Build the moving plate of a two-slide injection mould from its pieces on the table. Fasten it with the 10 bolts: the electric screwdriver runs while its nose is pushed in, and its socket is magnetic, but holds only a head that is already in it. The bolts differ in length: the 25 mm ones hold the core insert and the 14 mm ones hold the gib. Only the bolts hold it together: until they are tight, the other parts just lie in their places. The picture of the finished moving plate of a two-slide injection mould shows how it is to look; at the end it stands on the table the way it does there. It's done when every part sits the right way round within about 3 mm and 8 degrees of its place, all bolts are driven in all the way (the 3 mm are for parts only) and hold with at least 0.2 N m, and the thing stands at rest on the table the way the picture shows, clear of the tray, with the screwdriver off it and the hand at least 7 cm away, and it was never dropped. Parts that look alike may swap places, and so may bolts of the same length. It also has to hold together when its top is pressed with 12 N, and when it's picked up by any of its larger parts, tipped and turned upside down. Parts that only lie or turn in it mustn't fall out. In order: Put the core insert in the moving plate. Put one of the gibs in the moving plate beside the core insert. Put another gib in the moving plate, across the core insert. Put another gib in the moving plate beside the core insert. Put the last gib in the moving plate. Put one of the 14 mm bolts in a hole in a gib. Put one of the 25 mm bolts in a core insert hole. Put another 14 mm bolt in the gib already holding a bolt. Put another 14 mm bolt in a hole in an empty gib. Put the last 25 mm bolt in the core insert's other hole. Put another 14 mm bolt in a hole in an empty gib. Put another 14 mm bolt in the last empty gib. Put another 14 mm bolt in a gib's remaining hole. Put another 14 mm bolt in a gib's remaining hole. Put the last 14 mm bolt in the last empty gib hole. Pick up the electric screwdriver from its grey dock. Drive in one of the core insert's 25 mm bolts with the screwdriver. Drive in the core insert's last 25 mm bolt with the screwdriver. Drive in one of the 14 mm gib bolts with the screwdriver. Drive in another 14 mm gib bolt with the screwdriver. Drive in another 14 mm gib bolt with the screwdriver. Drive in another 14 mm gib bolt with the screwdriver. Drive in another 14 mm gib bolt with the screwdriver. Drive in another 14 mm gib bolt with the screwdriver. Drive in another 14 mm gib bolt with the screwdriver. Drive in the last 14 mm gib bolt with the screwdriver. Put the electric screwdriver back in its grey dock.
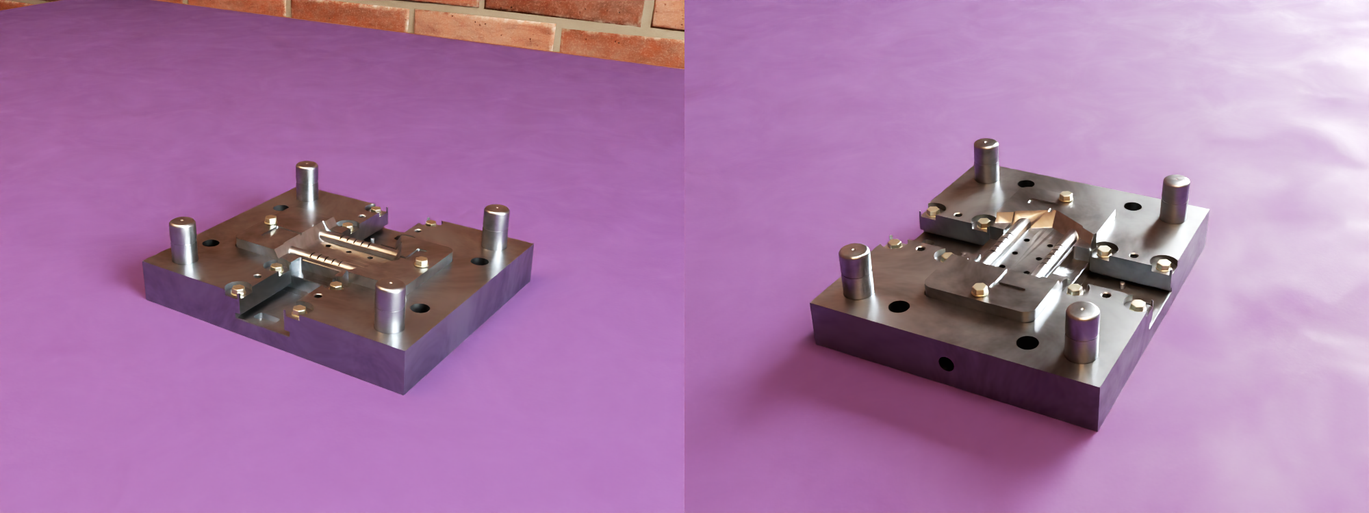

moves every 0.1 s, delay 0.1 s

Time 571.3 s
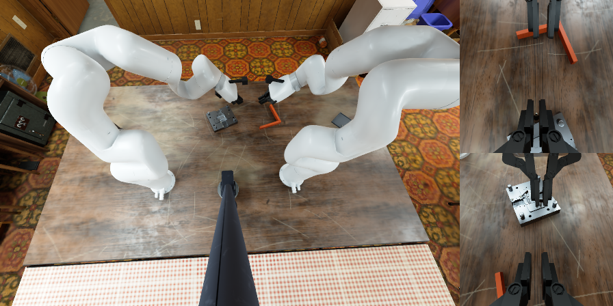C569 R551662382428569496498503600018e584557299 L513667384560580504507500400006e426563312

R550503493494503488500 L454518505500501506500
R551506492493503487500 L453519505500500506500
R552508491493504486500 L456518505499500506500
R552509490494504486500 L463519504499500506500
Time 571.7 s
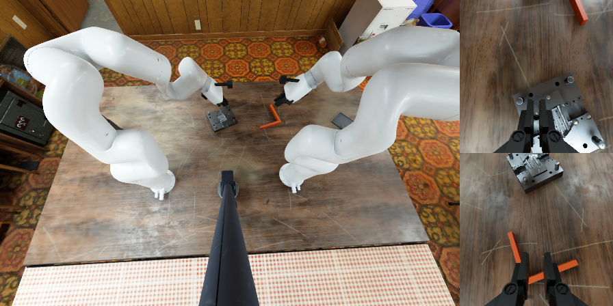C569 R573664378441580493505512599018e585557296 L493675386553585503506500400006e423562310

R552509491494504486500 L470518503500500505500
R553509491494505485500 L481517501500500503500
R552508492494505485500 L489512502500500502500
R554508491495505485500 L495510500
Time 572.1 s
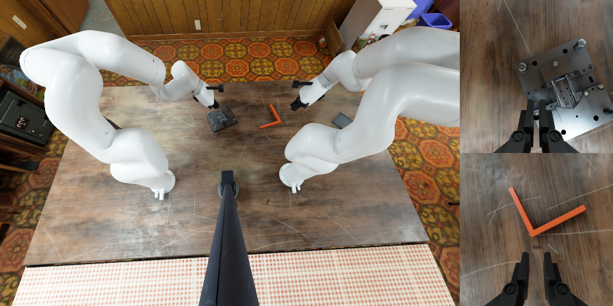C569 R595668374458590489515518597018e586557296 L484682386548587503506500400006e422563313

R552509491495505485500 L499507500
R552508491496505485500 L500505499
R549507492496505485500 L501503499
R553506491496506484500
